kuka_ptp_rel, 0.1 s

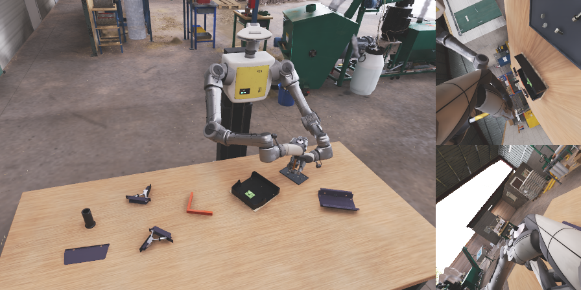R joints 51 23 -29 77 125 -57 22, 650 84 1077, -64 77 4, 77 64 2, 0, tips 22 61 117, 21 38 77, 6 37 76, -10 33 70. L joints 33 24 -19 84 105 -65 -147, 695 35 890, 65 -72 -24, 74 68 -3, 0, tips 19 -47 122, 20 -56 123, 7 -48 71, -11 -46 63. Torso joints 732. Base. Camera 1674 -729 1892, -77 26 -58, 29 95 4

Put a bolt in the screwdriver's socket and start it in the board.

R: PTP_REL {A1 0.09, A2 0.10, A3 0.01, A4 0.21, A5 -0.02, A6 0.10, A7 0.26}
L: PTP_REL {A1 -0.13, A2 0.12, A3 0.01, A4 0.39, A5 -0.03, A6 0.06, A7 0.25}
